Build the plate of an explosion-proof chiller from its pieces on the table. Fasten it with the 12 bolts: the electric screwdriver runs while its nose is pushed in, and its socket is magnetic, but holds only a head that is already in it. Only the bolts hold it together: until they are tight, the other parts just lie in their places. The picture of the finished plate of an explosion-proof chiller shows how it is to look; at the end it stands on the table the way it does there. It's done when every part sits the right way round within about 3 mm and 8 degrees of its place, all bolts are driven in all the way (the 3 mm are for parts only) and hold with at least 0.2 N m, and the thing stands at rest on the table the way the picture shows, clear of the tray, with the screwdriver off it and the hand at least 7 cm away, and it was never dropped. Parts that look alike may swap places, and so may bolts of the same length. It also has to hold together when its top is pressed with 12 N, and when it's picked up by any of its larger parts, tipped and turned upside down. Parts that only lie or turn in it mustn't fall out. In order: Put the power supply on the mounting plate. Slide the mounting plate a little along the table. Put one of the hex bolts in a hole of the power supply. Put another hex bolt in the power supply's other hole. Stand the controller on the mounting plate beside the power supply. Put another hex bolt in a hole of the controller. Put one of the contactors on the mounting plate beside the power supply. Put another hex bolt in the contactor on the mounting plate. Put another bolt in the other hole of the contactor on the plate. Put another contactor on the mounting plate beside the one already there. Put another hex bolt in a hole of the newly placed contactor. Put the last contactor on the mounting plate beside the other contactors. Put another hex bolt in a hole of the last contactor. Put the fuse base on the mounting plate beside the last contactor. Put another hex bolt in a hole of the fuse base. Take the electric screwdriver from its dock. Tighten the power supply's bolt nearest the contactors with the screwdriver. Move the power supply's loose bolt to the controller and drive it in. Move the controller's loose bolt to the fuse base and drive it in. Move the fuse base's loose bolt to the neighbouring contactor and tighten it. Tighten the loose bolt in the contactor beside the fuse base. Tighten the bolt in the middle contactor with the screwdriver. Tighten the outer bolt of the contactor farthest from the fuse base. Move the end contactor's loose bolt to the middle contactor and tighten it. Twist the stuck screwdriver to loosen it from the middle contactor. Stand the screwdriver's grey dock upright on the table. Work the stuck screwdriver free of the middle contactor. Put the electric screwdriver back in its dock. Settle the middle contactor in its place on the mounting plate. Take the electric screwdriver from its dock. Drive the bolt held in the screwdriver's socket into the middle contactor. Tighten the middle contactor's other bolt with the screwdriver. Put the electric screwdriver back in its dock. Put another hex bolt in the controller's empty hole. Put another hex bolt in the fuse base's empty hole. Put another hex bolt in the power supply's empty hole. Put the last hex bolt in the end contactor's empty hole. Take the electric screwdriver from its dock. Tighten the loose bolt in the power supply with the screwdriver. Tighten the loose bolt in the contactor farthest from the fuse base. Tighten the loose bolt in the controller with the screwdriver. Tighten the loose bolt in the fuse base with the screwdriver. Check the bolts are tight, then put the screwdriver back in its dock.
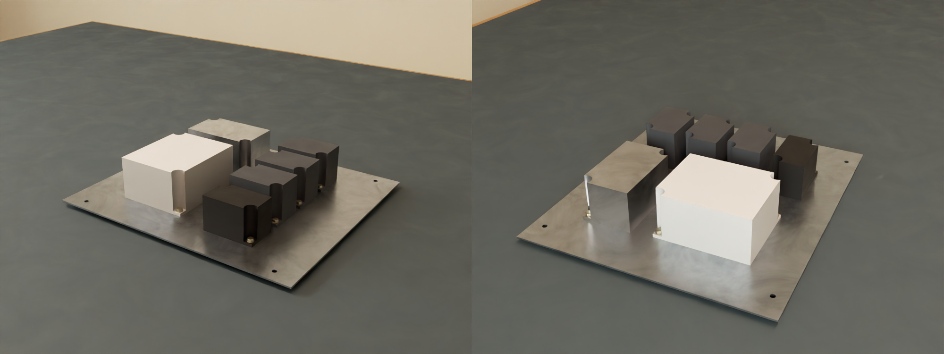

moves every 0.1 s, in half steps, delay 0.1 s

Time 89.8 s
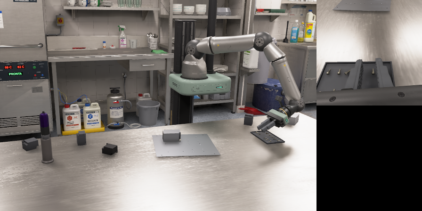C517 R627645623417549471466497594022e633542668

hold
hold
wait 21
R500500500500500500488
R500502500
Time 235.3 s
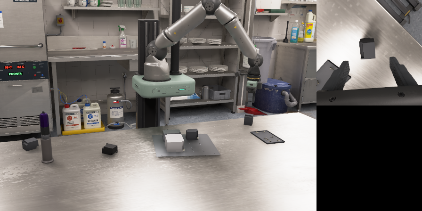C517 R627624665502600500542499591071e565498670

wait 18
R500498500497500497481
R499492498494500490500
R497484500490500479500
R496478498483500467500
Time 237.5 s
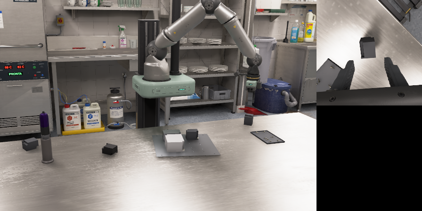C517 R627623665505600498542500591052e564496671

R496486498479500460500
R494506502482500460500
R494524502485500463500
R497546503483500465500e558542618
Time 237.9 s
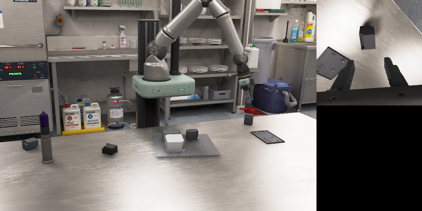C517 R626621665532594485541500591052e562489685

R502564499482502466500
R504568492484502472500
R504564492486500478500
R504556492491500486500
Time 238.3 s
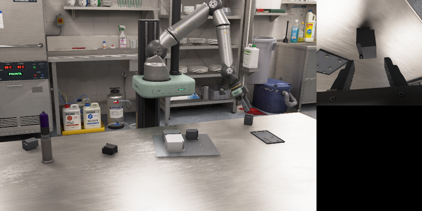C517 R626633665554581475542500591052e576502707

R506546495495500494500
R509538495497500497500
R512532498
R509522498
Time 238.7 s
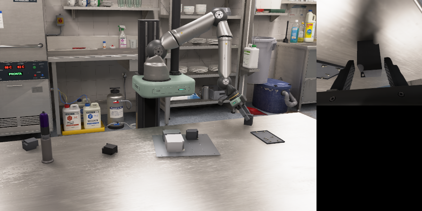C517 R627643664559576472542501591052e584515711

R503512497
R499506498
R500502500500500500460
R500500500500500500460
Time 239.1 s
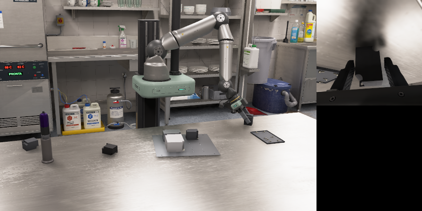C517 R628647663559576472542501591052e585518710

R500500500500500500460
R500500500500500500490
R500500500500500500490
R500500500500500500490
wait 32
R500494500
R499484498e493486504
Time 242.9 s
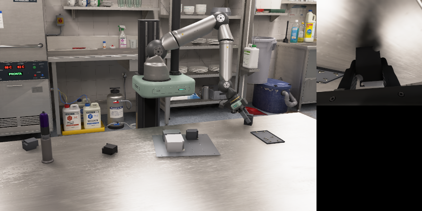C517 R628647663559576472542501591037e585519710

R499478498505506506500
R497476500509510514500
R496482498515518524500
R492492499521526534500
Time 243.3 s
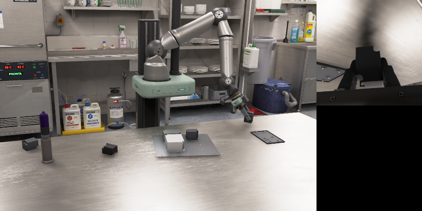C517 R628643663554579472545501589037e582512709

R492500499529532541500
R490502501533536543500
R491502502538536542500
R492502506541536539500
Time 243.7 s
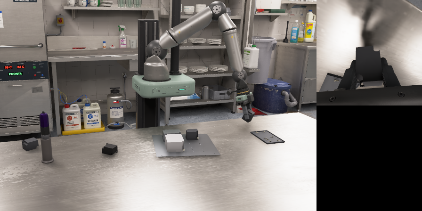C517 R626642662522595480565500576037e577505691

R495502507545536535500
R498500510547536531500
R498500510549536527500
R501498510552536524500
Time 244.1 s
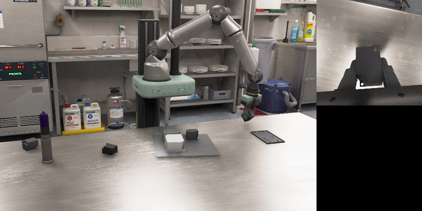C517 R625643663494599510584500555037e575512668

R502496509553536523500
R504496507554536517500
R506500508550536513500
R507504505547532510500
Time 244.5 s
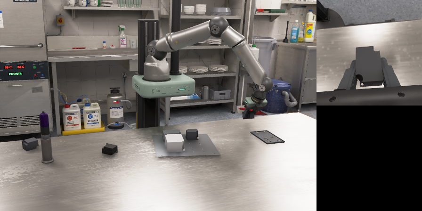C517 R625642664486585550596498529037e573526650

R505514506538524505500
R503524503525518502500
R501528502513510502500
R501528502
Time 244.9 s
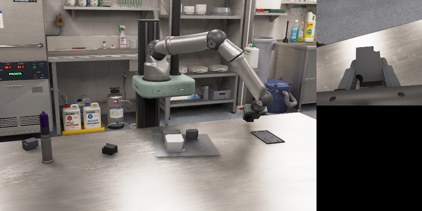C517 R626645664494567574600498509037e569540639

R501520502
R500510500
hold
R500502500500500500514
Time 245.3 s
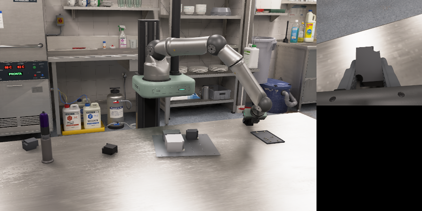C517 R626650665495566575600498508037e570544639

R500502500500500500513
R500500500
hold
hold
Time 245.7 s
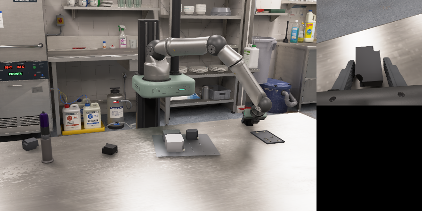C517 R626650665495566575600498508050e570545639

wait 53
R499494498
R499484496
R501468492
R502454487
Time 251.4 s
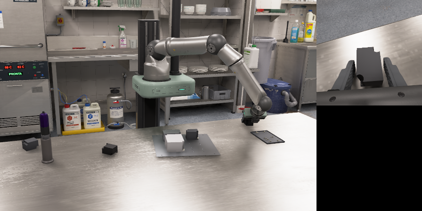C517 R626648664495566575600498508050e569543639

R501448486497494500500
R500450487493484498500
R495460491485472497500
R492474496478460495539
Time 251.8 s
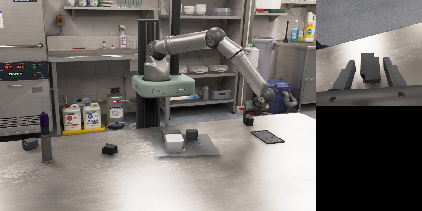C517 R627637661492568573599497514050e568535640

R493484501475452492500
R494488500473446489500
R494490500473444486500
R496490498475444482500
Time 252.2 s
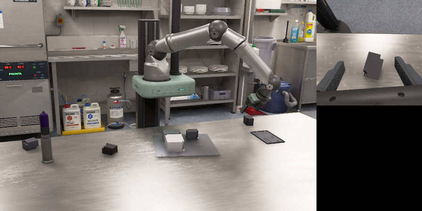C517 R625633661474581553588497548089e573527650

R497490497475444479500
R500490500478444477500
R501490502481444474500
R501488502484444474500
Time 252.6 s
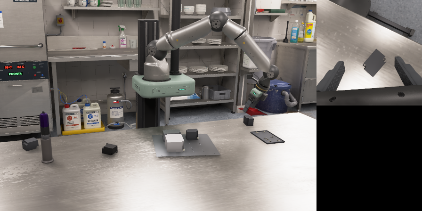C517 R625630662471593524559498581089e574517660

R503486503487444472500
R505488503491444471500
R505488503494450471500
R505490506497456474500
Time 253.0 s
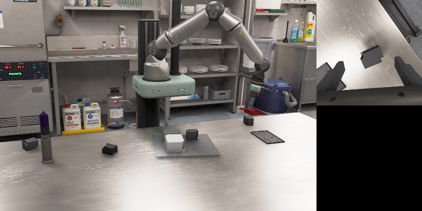C517 R625627664489599503513499599089e567503666

R504492505497466481500
R503496500501480489500
R501498502500490494500
hold
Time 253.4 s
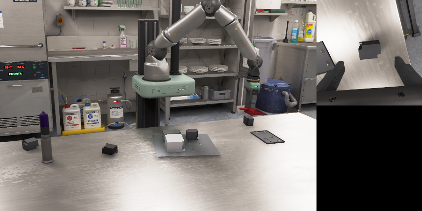C517 R625625665501600501492499600089e564500665

R501500502
hold
hold
hold
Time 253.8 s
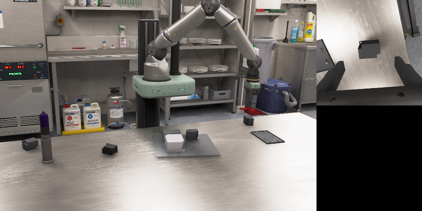C517 R625625665501600500490500600089e564500665

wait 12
R500500500500500500481
R500506500
R500514500
R500528500
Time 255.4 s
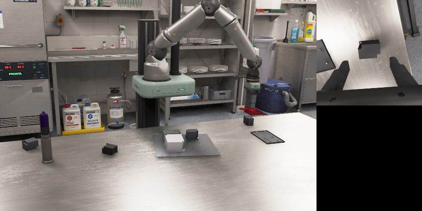C517 R625626665501600500490500600070e564500665

R500542500
R500550500
R498552501
R498548501
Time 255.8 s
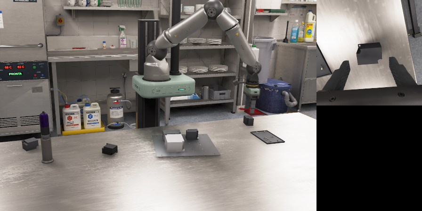C517 R625636665501600501490500600070e570507664

R500540500
R502534499
R500528500
R500520500
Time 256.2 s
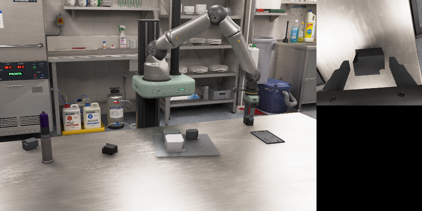C517 R625644665501600501490499600070e573511664

R500512500
R500506500
hold
hold
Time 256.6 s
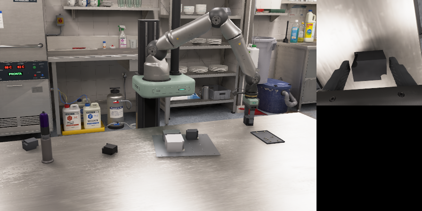C517 R625647665501600501490500600070e574514664

R500500500500500500460
R500500500500500500460
R500500500500500500490
R500500500500500500490
